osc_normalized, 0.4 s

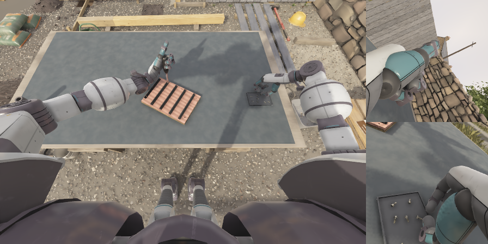R 618 -489 21, -12 13 -98, 63 77 2, 0, tips 24 44 133, 27 73 135, 9 55 93. L 675 28 212, -14 -96 24, -99 13 -8, 0, tips 88 -116 98, 32 -50 87, 7 -44 75. Base. Head 0 68. Camera 129 0 725, 38 0 -93, 0 -100 0

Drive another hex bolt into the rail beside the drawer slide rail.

[0.000, 0.000, 0.000, 0.000, 0.000, 0.000, 1.00, 0.000, 0.000, 0.000, 0.000, 0.000, 0.000, 0.000, 0.000, 0.000, 0.000, -0.008, -0.013, -0.003, 0.011, 0.000, 1.00, 0.000, 0.000, 0.000, 0.000, 0.000, 0.000, 0.000, 0.000, 0.000, 0.000, 0.000, 0.000, 0.000, 0.000]
